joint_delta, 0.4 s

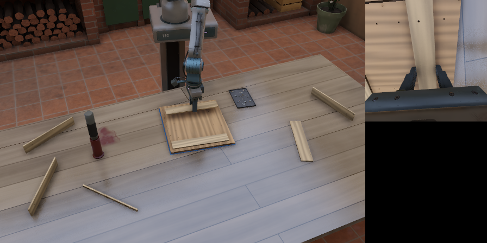R joints -12 61 -17 90 27 34 66, 620 6 54, 0 0 -100, -100 -8 0, 42. Torso joints 604. Base. Camera 1883 -232 1097, -74 11 -66, 15 99 0

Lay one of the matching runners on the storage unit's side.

R505521501486506495506491 B500500500
